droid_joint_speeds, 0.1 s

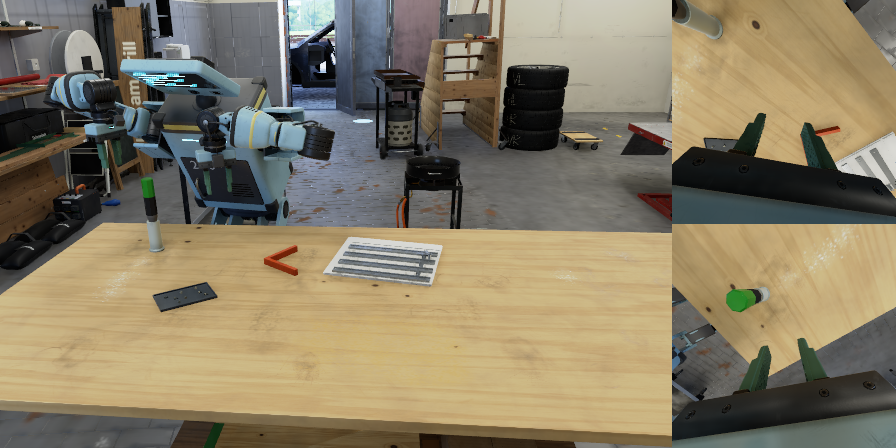R joints 154 35 -100 102 -62 93 -13, 471 -149 295, 0 0 -100, 98 -19 0, 38. L joints 127 42 -77 125 104 -102 121, 396 161 210, -1 1 -100, -60 80 1, 50. Torso joints 347. Base. Camera 1815 939 681, -90 -26 -35, -27 96 -2

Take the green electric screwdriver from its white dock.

[-0.14, 0.02, -0.07, 0.07, -0.08, -0.11, 0.01, 0.65, 0.06, -0.68, -0.17, -0.41, -0.04, 0.11, -0.15, 0.54, 0.059, 0.000, 0.000, 0.00]
